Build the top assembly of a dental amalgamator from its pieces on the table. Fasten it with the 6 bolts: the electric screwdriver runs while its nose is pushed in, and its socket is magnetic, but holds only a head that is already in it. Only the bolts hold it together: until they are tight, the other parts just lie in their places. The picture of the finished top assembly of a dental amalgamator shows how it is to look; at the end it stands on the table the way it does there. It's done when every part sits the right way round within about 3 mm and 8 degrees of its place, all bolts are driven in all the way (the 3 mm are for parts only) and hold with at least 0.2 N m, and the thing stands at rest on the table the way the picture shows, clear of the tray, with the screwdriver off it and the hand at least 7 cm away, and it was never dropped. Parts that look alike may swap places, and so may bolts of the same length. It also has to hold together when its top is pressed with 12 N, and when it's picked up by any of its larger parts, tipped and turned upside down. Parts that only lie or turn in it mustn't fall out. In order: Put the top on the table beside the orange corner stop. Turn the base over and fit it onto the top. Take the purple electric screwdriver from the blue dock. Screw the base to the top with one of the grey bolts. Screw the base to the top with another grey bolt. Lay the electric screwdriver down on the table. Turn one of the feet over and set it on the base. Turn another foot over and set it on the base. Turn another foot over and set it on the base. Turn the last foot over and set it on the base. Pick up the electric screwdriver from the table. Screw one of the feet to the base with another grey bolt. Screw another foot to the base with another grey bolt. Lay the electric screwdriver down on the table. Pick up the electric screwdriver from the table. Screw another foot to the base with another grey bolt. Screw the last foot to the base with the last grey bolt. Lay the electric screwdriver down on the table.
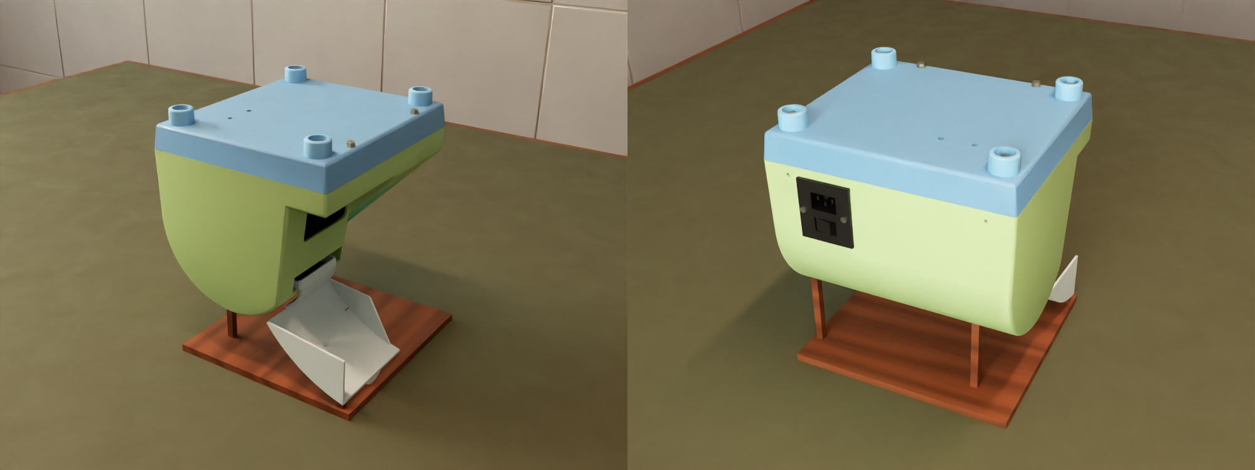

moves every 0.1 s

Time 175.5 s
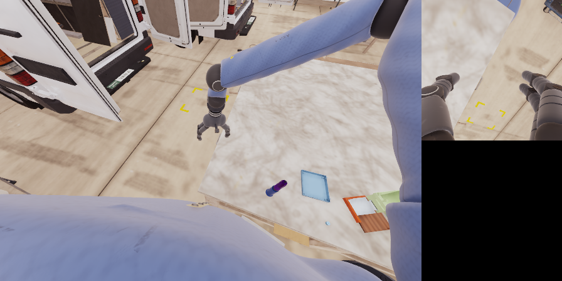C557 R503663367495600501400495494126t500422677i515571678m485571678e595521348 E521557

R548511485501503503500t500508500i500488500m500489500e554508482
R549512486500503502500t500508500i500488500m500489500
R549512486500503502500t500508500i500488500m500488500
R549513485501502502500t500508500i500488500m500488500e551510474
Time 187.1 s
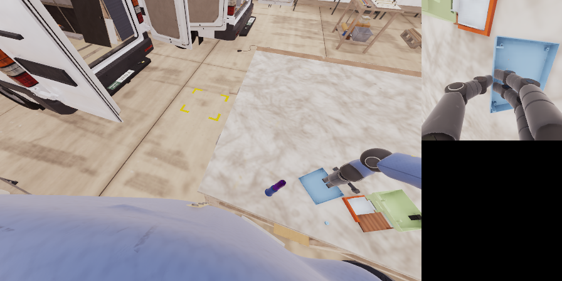C556 R674703316542589515415545471000t500492676i515510677m485510677e691561230 E521557

R489489504504486490500
R489488506505486490500
R488492505505486491500
R489492505506487492500e500506467
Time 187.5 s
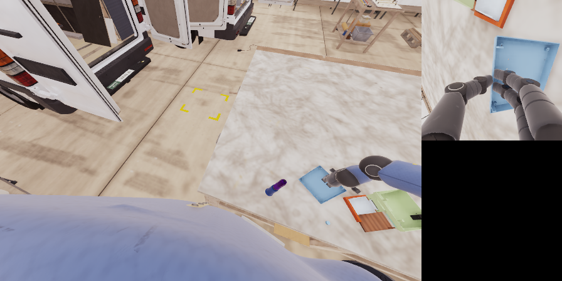C556 R670697319550581530430558458000t500492676i515510677m485510677e691561225 E521557

R490493505506487493500e499509460
R491493504506488493500e499508459
R491494505507488494500e498509463
R492493505507489495500e498506468
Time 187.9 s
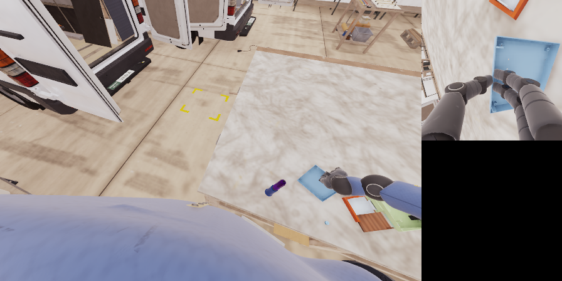C556 R667696322552573544444568452000t500493675i515510677m485510677e690566212 E521557

R491494505507489495500
R492493504507489495500e497508479
R493495504507488495500
R493495503508487494500e496515485
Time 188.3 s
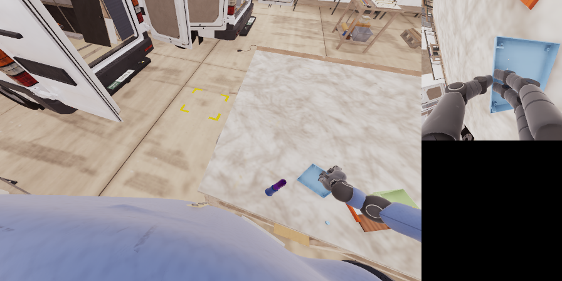C556 R664693324549566557457575450000t500493675i515510677m485510677e690569204 E521557

R492494505510487494500
R491496505511486494500e496516492
R492496506511485494500e496515491
R492496506511486494500
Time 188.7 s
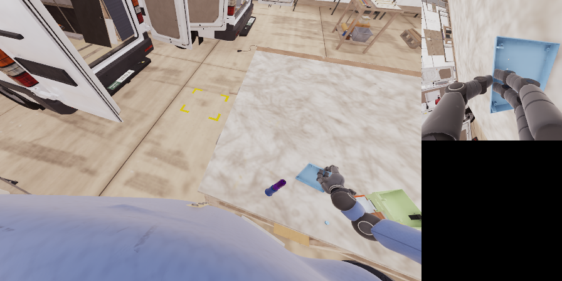C556 R660693327541555573473584453000t500493675i515510677m485510677e688575201 E521557

R491496506511486495500
R492497506511486496500
R492497506511486496500
R493498505511486497500
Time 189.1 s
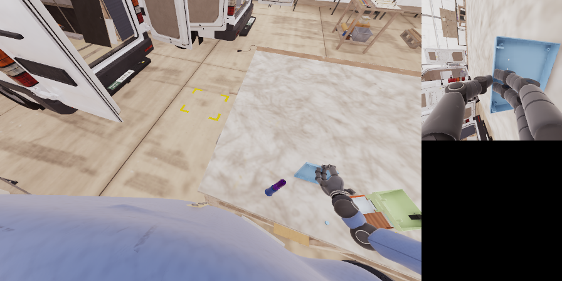C556 R657692330528541587487591461000t500493675i515510677m485510677e687578200 E521557

R493498505511486497500
R494498504511486498500
R495499504510486498500i500477488
R496500504510486499500
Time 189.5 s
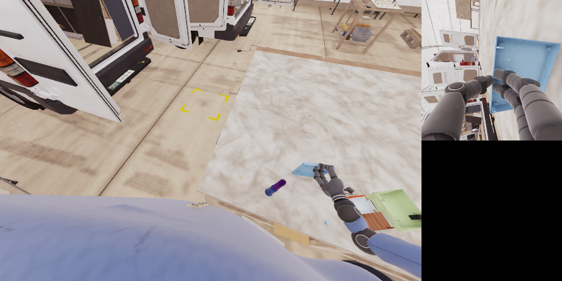C556 R654691332511526596497596474000t500493675i515510677m485510677e687581201 E521557

R496500504511486500500t500525486
R496501504511486500500
R496501504511487500500e497517507
R497501504510487501500
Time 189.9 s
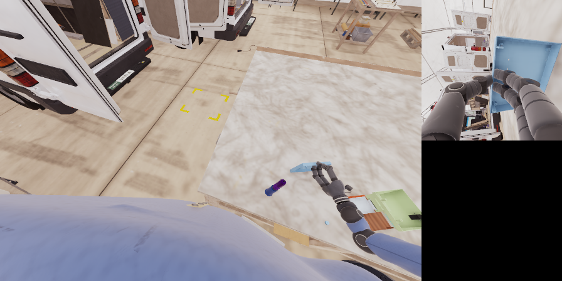C556 R653691334491511599501599489000t500493675i515510677m485510677e686586204 E521557

R496502503510487501500m500477488
R497501503510486502500
R498503502510486503500
R499502502509488503500
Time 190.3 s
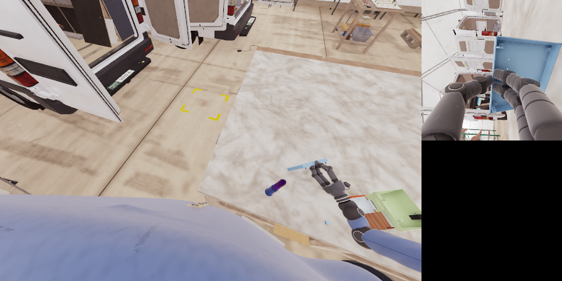C556 R652692336471497596499600503000t500493675i515510677m485510677e684594210 E521557

R498502502508489502500
R499500502507492502500e490526508
R498501500505495501500
R499500499503497501500e494515500
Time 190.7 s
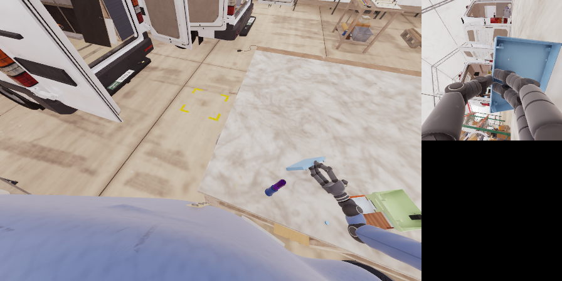C556 R651694336459487590495599512000t500493675i515510677m485510677e681602214 E521557

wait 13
Rt500524486
hold
hold
hold
hold
hold
hold
hold
R498499499
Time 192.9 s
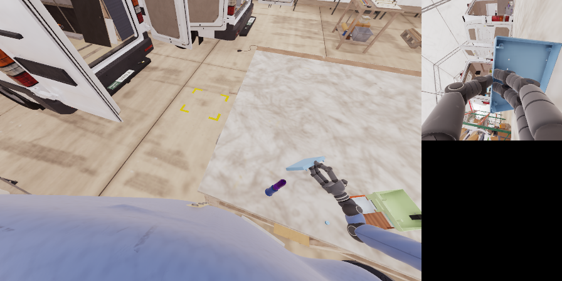C556 R651693336459486590494599513000t500493675i515510677m485510677e681603214 E521557

R498500500
R498502500t500524487
R499503500
R499503499
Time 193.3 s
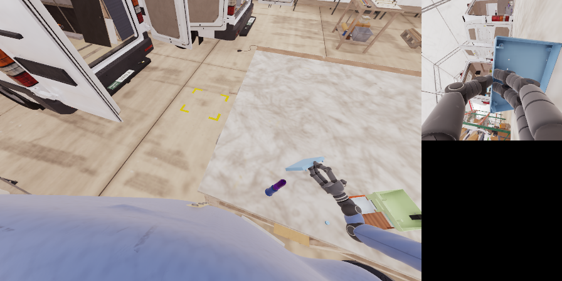C556 R651695336458486590494599513000t500493676i515510677m485510677e680605214 E521557

R499503500
R498503500
R498504500e496509498
R498504500i500476487
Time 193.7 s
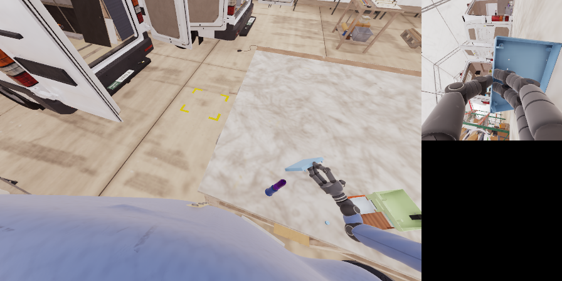C556 R651697336458486590494599513000t500493676i515510677m485510677e679607214 E521557

R499503499e495510496
R499497500e499502501
Ri500477488
hold
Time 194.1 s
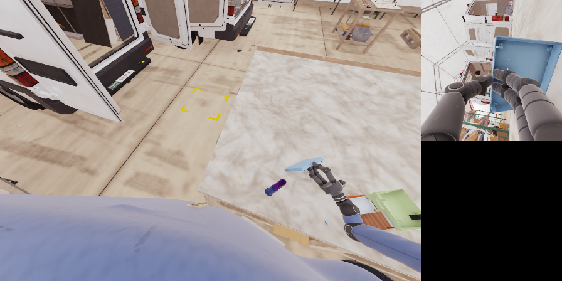C556 R651697337458485590494599513000t500492676i515509677m485509677e679607214 E522557

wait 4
Rt500520490i500481491m500482491
Rt500508497i500493497m500493497
Rt500499500i500501500m500501500
R499496499t500498500i500502500m500502500
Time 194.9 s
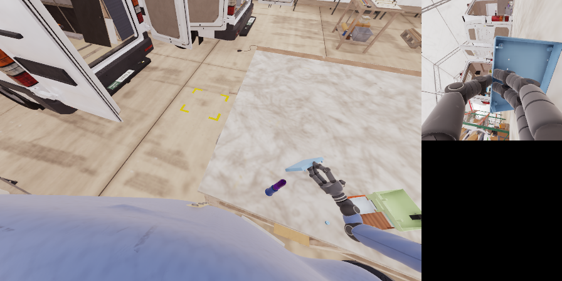C556 R651697336459486590494599513000t500491676i515510677m485510678e679607214 E521557

R499494499t500497500i500503500m500503500
R499493499499500499500t500496499i500503499m500503499
R499493498t500487500i500512500m500511500
R500495496498500499500i500512500m500511500
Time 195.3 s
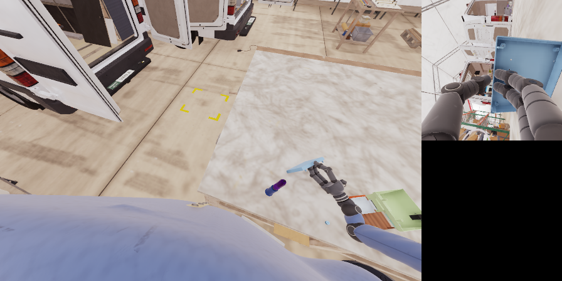C556 R651695336459487590495599512008t500485676i515516677m485516677e680604213 E521557

R500499493497500498500i500510501
R501501491495500497500i500502500m500502500
R501504489493500497500i500499500
R502505487492500496500t500499500i500498500
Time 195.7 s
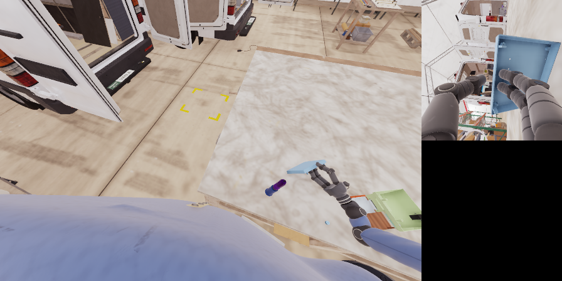C556 R652696333459494591498600506024t500477676i515524678m485523678e682598209 E521557

R502508487491500496500
R504509487490500495500
R504509489490500495500
R503509489489500495500
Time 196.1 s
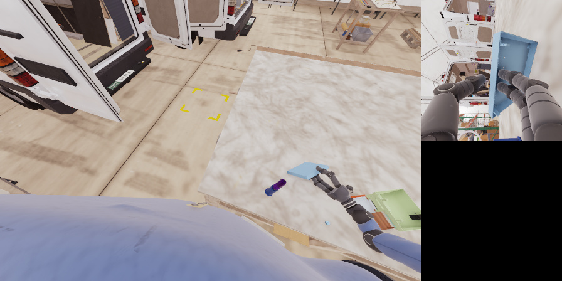C556 R654701328459509591504600492024t500476676i515523678m485522678e685590204 E521557

R503509491488499495500
R503509491488499494500
R503510492489500494500
R502511493489500495500
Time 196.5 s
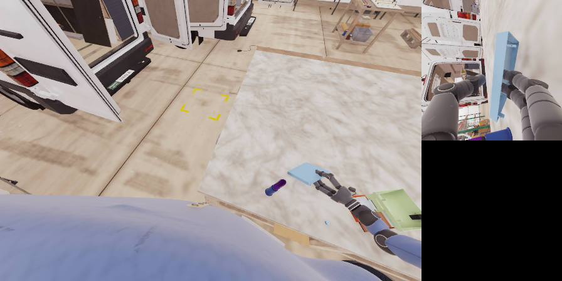C556 R656706324461526588512596476024t500476676i515523678m485522678e686582200 E521557

R501511494488499495500
R500512494489499494500
R500513495489500494500
R500513496489500495500
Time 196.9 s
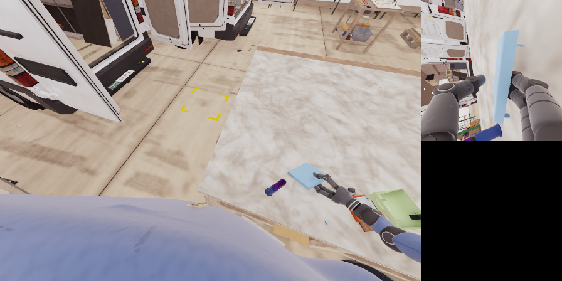C556 R656713322463543583518590462024t500476676i515523678m485523678e687577198 E521557

R500512497489500495500
R499512498488500495500e502492507
R499511499488500494500
R498509501488500494500
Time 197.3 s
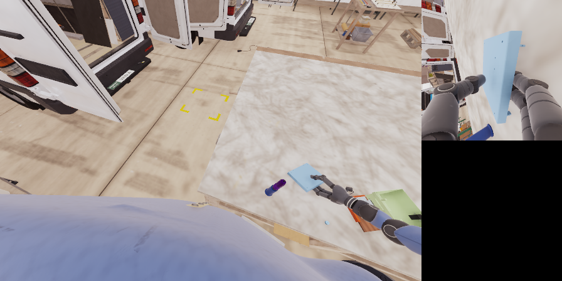C556 R657720321467558575524582448024t500476676i515523678m485523678e688574199 E521557

R497508501487499494500t500496500i500504500m500504500
R499504501488499495500t500490500i500510500m500510500
R499502500489500495500t500496500i500504500m500504500
R499499499491500496500t500491500i500509500m500509500
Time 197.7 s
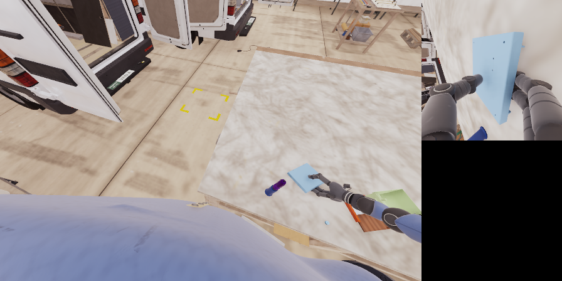C556 R657723321471572564530570435038t500469676i515529678m485529678e689571201 E521557

R499496500494500497500t500489500i500511500m500511500
R500495497495500498500
R501493495496500498500
R503493492496500498500
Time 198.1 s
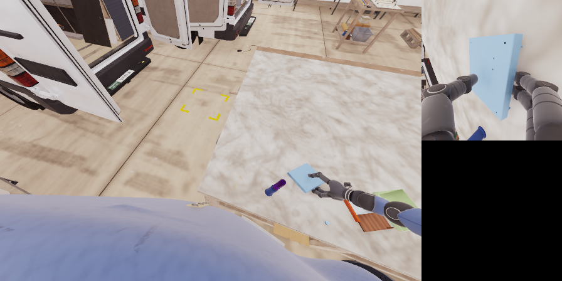C556 R657722319474577558532564430058t500459676i515540678m485539678e689569201 E521557

R504492490495500497500
R503488491493500497500
R502483493492500496500
R501479496492500496500
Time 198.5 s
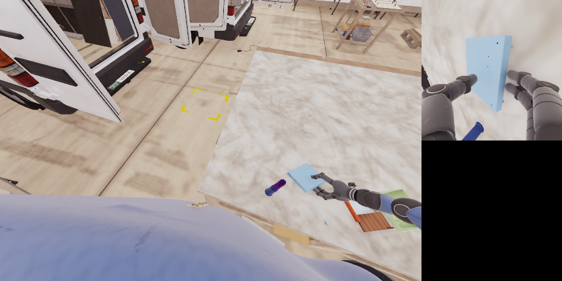C556 R659718316478583551535556425060t500458676i515541678m485540678e689565197 E521557

R500478499492499497500
R499481501493499497500
R498487501495500498500
R498493501
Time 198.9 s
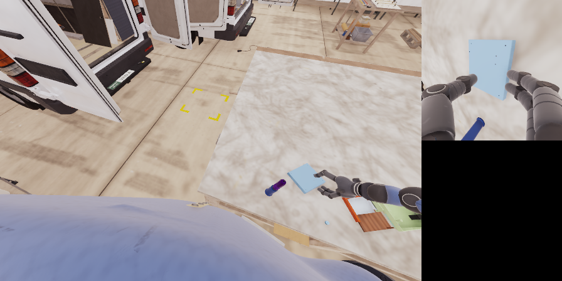C556 R660711315481588543537547420060t500458676i515541678m485540678e689562196 E521557

hold
hold
hold
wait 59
Rt500495500i500504500m500505500
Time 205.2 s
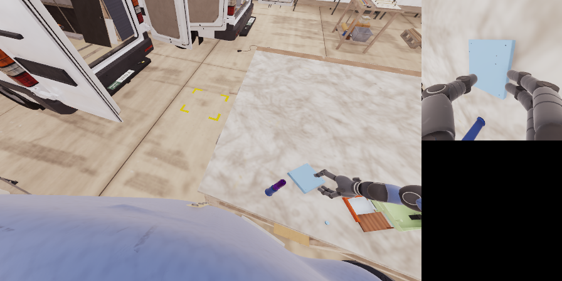C556 R659710316481588543537547420060t500458676i515541678m485540678e689562197 E521557

R499497500500502499500t500487500i500513500m500513500
R498495500499506499500t500480500i500521500m500521500
R497493500498512499500t500475500i500525500m500525500
R496491500498516499500t500475500i500526500m500526500
